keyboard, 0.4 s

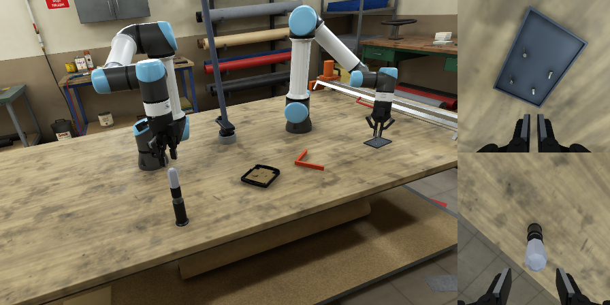R -233 416 835, 0 100 0, 43 0 90, 50. L 658 610 1302, -14 97 -21, 85 1 -53, 8. Camera 684, -4 45 89, 100 9 0

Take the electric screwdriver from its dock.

R> d1 f11 w1 e8
